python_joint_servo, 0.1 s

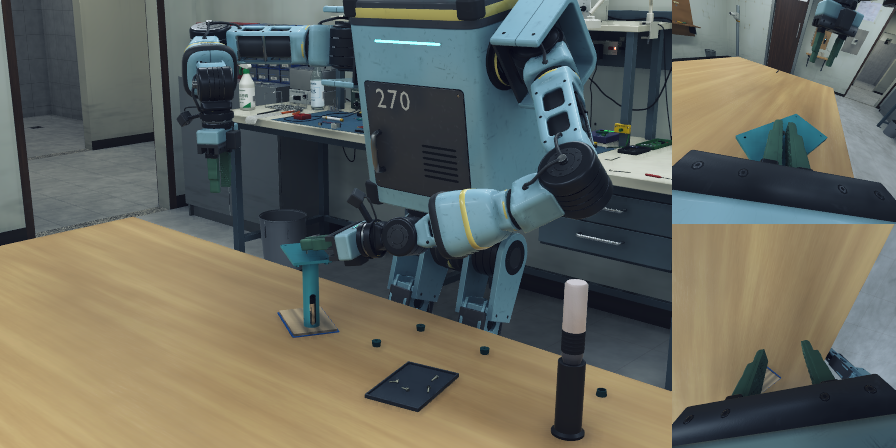R joints 103 63 -104 123 85 -80 -60, 364 -288 231, 0 1 -100, -87 -50 0, 48. L joints 61 43 -96 107 -142 -9 13, 377 -2 163, 26 -95 -20, -96 -27 1, 6. Torso joints 511. Base. Camera 1469 1200 650, -67 -69 -27, -72 70 -1
right.servo_j([1.791, 1.102, -1.817, 2.141, 1.492, -1.390, -1.054])
right.gripper.move(0.048)
left.servo_j([1.069, 0.748, -1.676, 1.872, -2.472, -0.152, 0.235])
left.gripper.move(0.006)
torso.move(0.511)
base.move(0.000, 0.000, 0.000)

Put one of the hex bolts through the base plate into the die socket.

left.servo_j([1.064, 0.747, -1.674, 1.869, -2.473, -0.154, 0.232])
left.gripper.move(0.000)
